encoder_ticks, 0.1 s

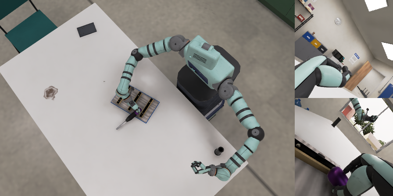R joints 64 49 -48 76 136 -72 -48, 574 -120 42, 1 28 -96, 3 96 28, 18, tips 13 18 104, 12 59 105, 5 37 54. L joints 69 97 -71 79 18 70 135, 569 396 340, 3 -99 14, -99 -4 -11, 0, tips 29 -54 86, 17 -35 54, 4 -34 54. Torso joints 164. Base. Camera 833 428 1909, -19 -29 -94, -76 64 -5
2775,2604,1500,2912,3590,1231,1503,18,13,18,104,12,59,105,5,37,54,2831,3155,1235,2943,2252,2843,3584,0,29,-54,86,17,-35,54,4,-34,54,164,0,0,2048

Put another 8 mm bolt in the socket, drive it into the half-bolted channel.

2800,2617,1488,2930,3578,1224,1542,3,14,37,99,15,40,99,5,38,53,2831,3156,1235,2944,2253,2842,3583,0,29,-54,85,17,-34,54,4,-34,53,164,0,0,2048
